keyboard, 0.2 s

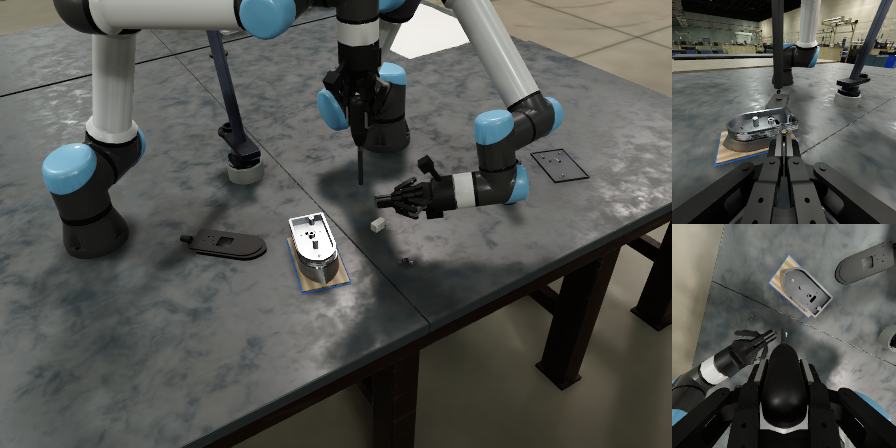R 19 525 1012, -1 100 1, -81 -1 59, 35. L 72 743 1015, -98 18 10, 9 -2 100, 2. Camera 865, -3 62 78, 100 5 0

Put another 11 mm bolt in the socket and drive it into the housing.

R> a1 f16 x35 L> a18 f2 w1 x2
